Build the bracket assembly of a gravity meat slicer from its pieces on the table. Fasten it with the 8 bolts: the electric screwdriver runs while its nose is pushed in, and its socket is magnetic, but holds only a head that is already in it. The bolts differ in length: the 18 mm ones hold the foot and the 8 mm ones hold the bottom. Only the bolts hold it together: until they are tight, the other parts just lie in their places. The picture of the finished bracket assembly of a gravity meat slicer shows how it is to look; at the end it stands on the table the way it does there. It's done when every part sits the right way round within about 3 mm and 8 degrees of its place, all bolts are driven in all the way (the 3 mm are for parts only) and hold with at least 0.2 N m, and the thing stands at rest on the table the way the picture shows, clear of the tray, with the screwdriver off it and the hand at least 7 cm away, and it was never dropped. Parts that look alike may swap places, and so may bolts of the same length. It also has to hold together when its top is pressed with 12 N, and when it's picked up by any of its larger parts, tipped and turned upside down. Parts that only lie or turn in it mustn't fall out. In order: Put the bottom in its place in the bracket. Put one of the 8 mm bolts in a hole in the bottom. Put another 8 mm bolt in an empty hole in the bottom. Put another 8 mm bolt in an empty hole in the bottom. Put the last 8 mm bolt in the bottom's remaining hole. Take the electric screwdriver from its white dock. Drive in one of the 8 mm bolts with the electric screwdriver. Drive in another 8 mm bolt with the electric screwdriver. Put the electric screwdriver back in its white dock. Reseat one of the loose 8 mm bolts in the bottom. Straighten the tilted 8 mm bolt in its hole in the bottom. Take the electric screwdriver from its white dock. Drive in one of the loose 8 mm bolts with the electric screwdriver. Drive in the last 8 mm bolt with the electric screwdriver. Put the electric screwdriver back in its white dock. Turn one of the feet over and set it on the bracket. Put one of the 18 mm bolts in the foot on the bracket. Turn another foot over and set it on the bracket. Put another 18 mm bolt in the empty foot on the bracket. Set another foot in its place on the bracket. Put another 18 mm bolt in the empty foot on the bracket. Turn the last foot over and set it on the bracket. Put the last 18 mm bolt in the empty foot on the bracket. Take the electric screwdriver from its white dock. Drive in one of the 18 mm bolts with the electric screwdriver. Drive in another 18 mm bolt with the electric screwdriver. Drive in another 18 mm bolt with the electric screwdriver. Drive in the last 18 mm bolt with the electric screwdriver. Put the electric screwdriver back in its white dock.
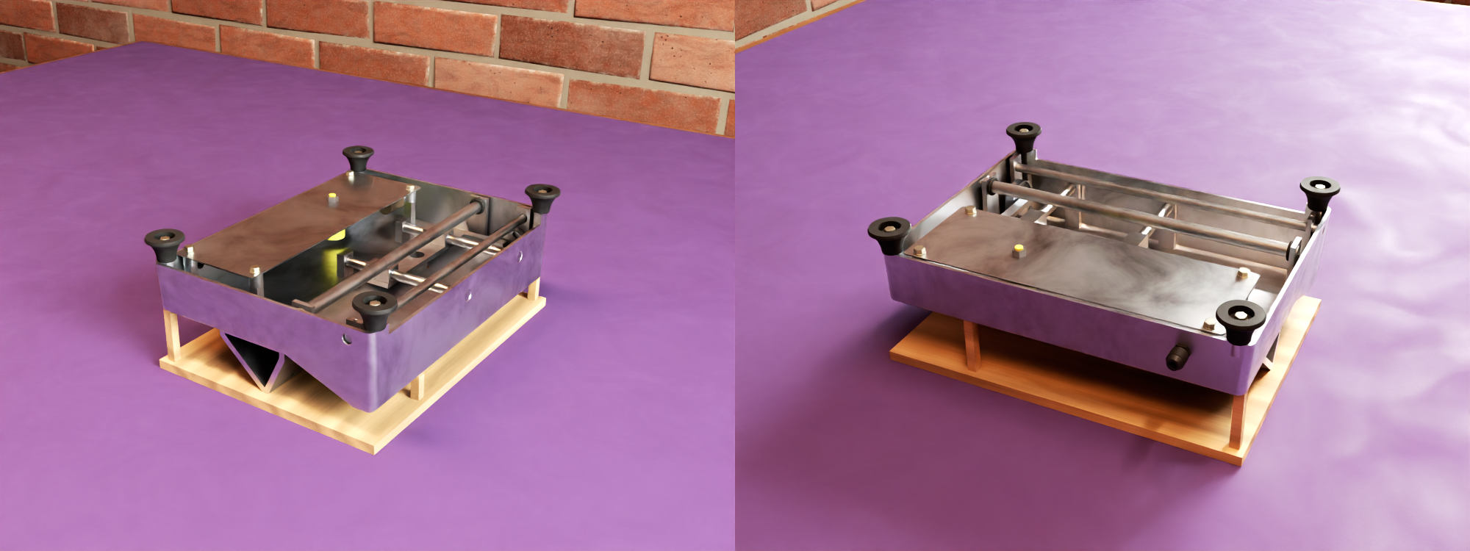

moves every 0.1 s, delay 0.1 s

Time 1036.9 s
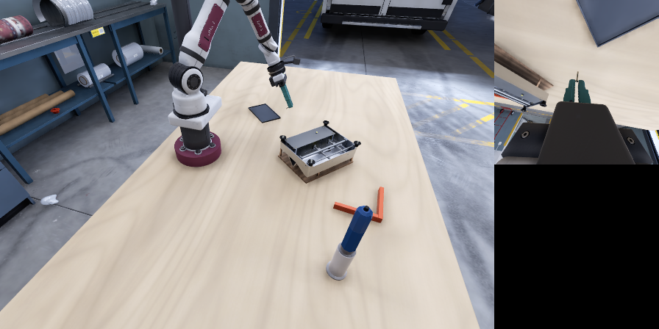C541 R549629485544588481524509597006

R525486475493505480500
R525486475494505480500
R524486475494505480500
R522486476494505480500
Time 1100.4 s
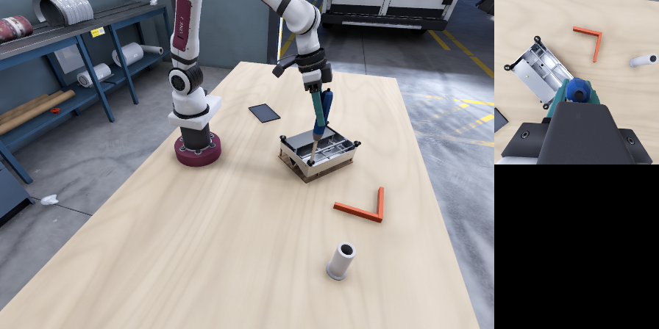C541 R553592396533594490470500405029

hold
hold
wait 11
R500498501
R499496501
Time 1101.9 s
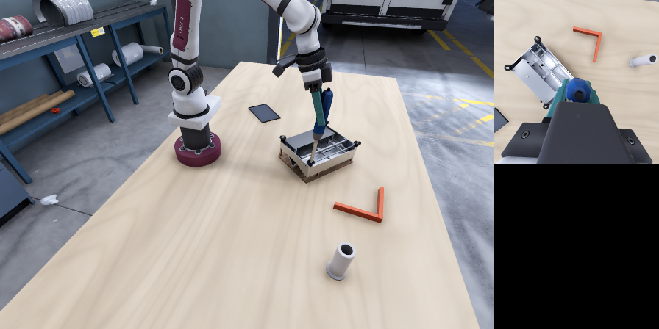C541 R553592396534594490470500405029

hold
hold
hold
hold
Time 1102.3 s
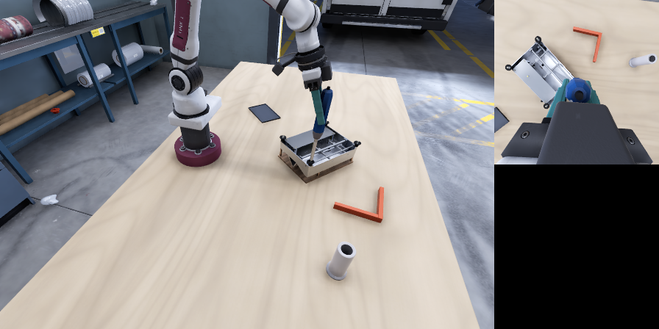C541 R553591396534594490470500405029

hold
hold
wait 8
R500499501
R501499502499499501500
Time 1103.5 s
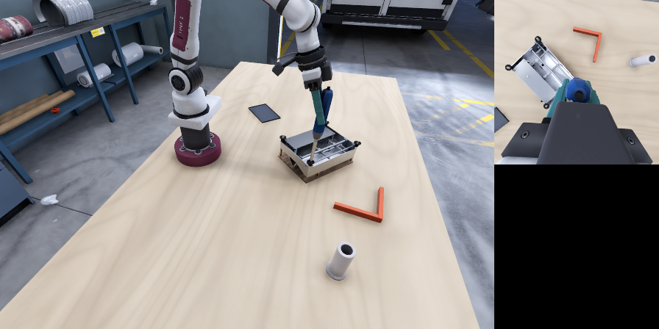C541 R553591396534594490470500405029

R501499502
hold
hold
hold
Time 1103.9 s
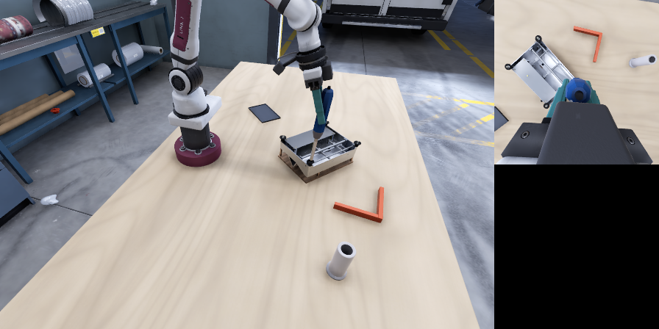C541 R553591397533594489471499404029

hold
hold
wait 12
R499499500
R498499500501500499500
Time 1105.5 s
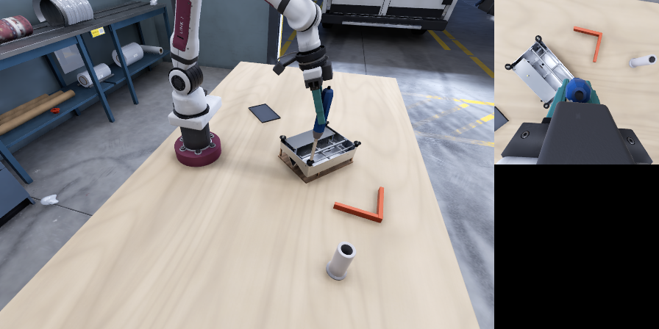C541 R553591397533594489471499404029

hold
hold
hold
hold
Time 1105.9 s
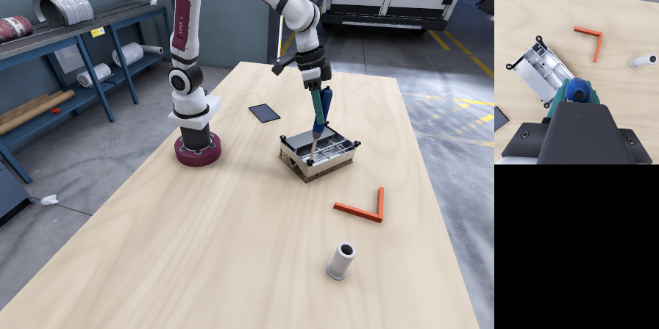C541 R552591397534594490471500404029

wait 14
R499499499
R499499498501500499500
R499499498
hold
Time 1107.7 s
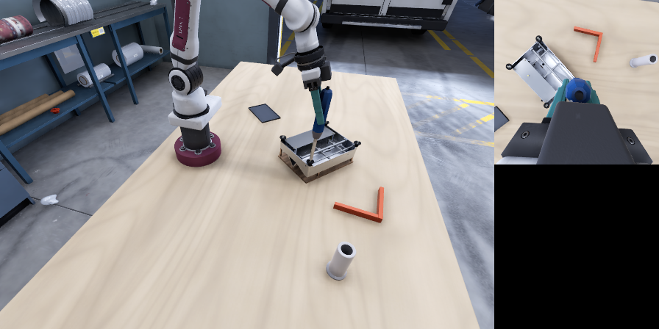C541 R552591396534594491471501404029

hold
hold
hold
hold
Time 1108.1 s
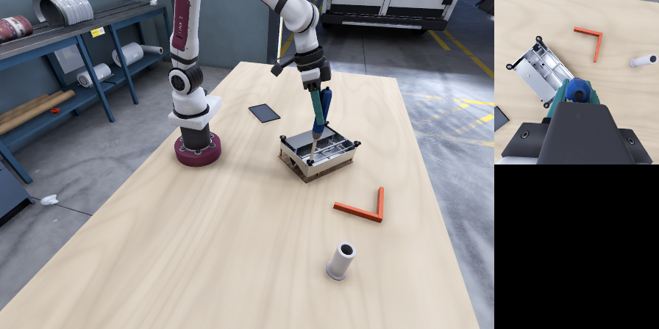C541 R552591396534593491471501404029

hold
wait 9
R501499501
R502499502499500501500
hold
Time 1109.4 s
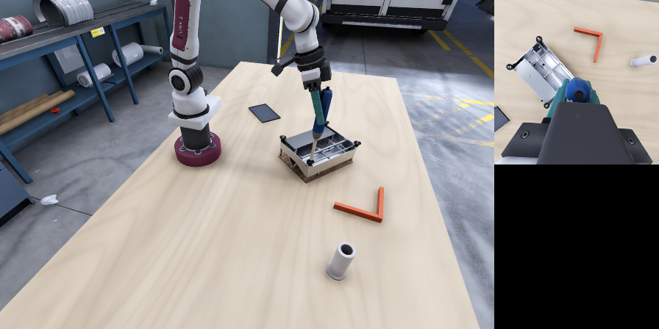C541 R552591396534594491471501404029

hold
hold
hold
hold
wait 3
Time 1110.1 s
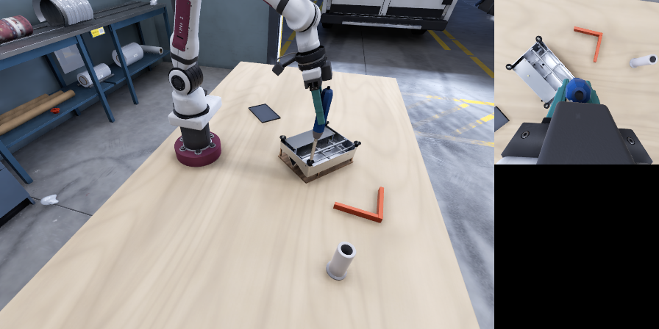C541 R553591396533594490471500404029

hold
hold
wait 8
R500500500
R500502500
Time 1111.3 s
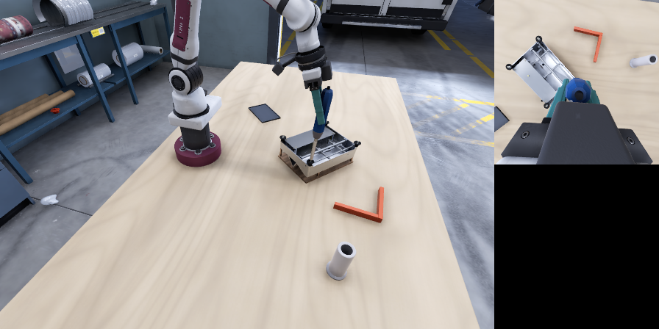C541 R553591396533594490471500404029

hold
R500501500
hold
R499501500
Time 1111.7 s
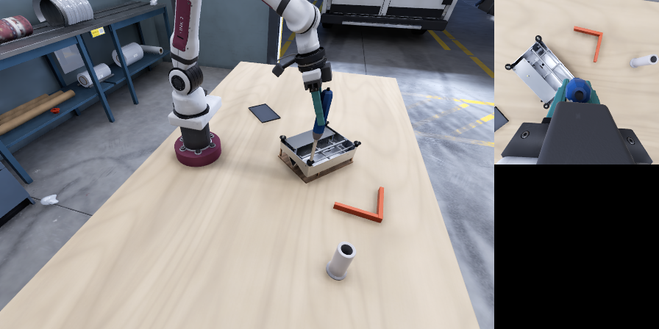C541 R553592396533594490471500404029

hold
R500501500
hold
hold
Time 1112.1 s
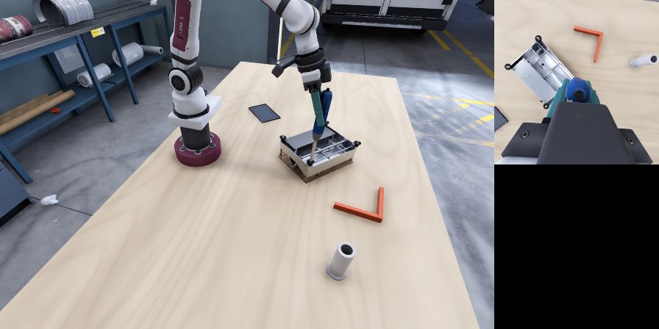C541 R553592396534594490471500404029

R500500501
hold
hold
hold
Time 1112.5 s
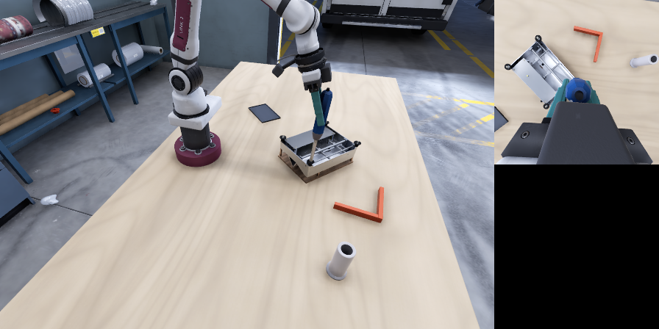C541 R553592397534594490471500404029

hold
hold
hold
hold
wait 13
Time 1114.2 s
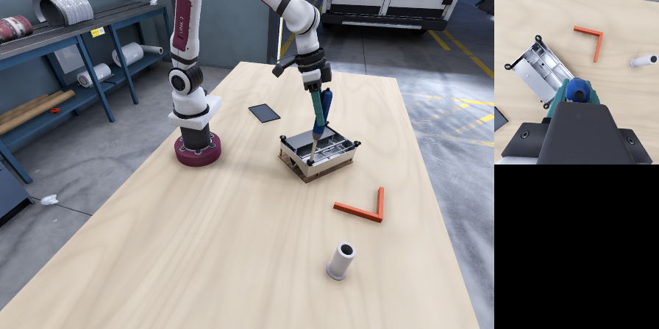C541 R553592397534594490471500404029

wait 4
R500500500500502500500
R500500499500509500500
R500500499500516500500
R500500499500519500500
R500500499500520500500
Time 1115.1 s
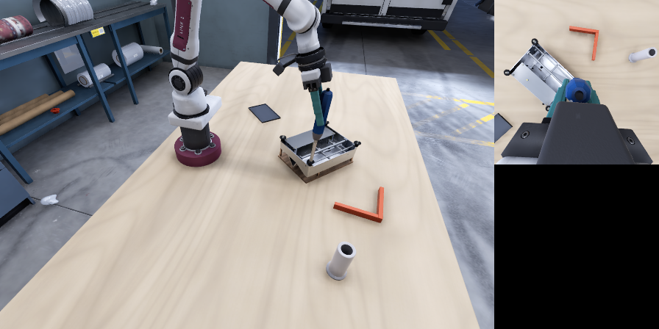C541 R553592396532594486459500409029

R500500498500520500500
R500500499500519499500
R500500499500519499500
R500500500500520500500
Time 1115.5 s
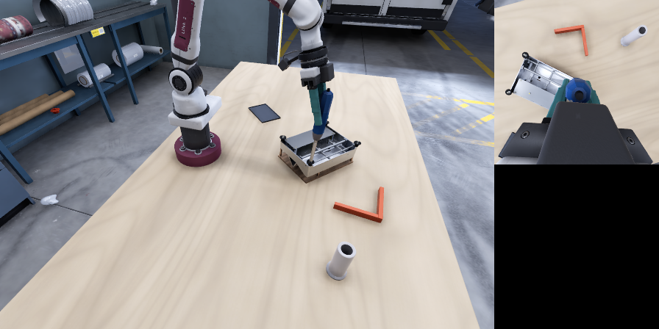C541 R553592396527594477435500424029

R500500500501520500500
R500500500501519499500
R499500499500519499500
R499500500500520500500
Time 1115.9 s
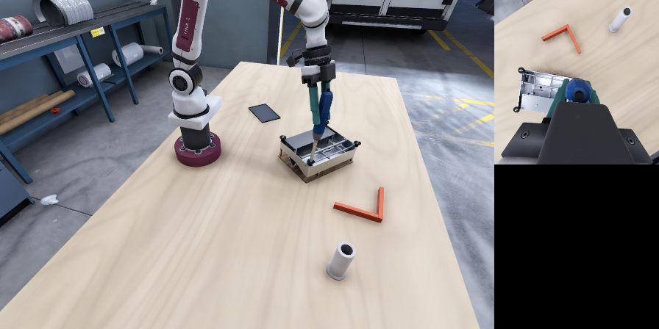C541 R553592395519594471416500445029

R500500500500520500500
R500500500500520500500
R499500500500519500500
R499500500500517499500
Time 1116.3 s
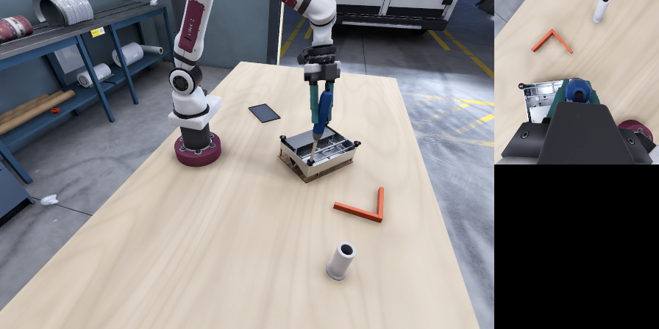C541 R552592395510594466404500472029

R500500499500511499500
R500500500
hold
hold
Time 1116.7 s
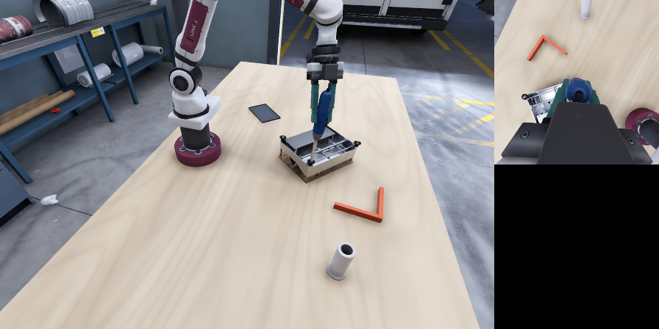C541 R552592395505594465401501489029

hold
hold
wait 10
R500500500501499500500
R501500500501493500500
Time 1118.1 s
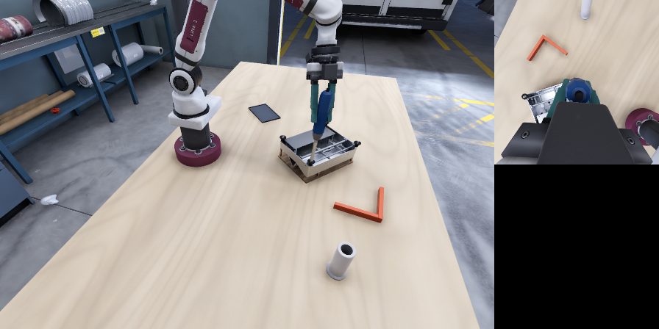C541 R552592395505594465401501488029

R501500500500485500500
R500500499500481500500
R500500499500480500500
R501500500500481501500
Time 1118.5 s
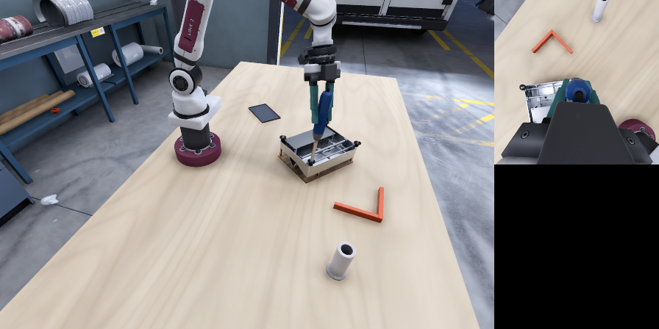C541 R552592395513594468406501467029

R501500500499481501500
R500500500500480500500
R500500500500480500500
R500500501500481500500
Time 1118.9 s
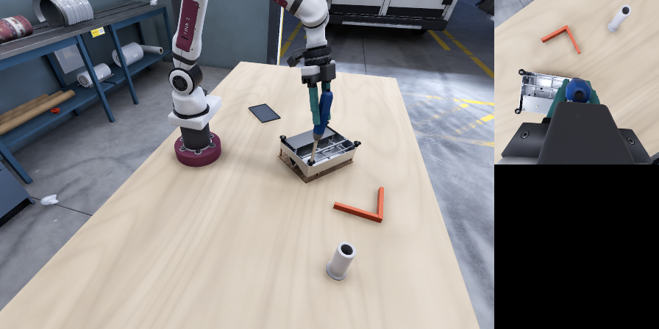C541 R553592395521594472419501441029

R500500501500481500500
R501500501500481501500
R501500500500480501500
R500500500499480500500
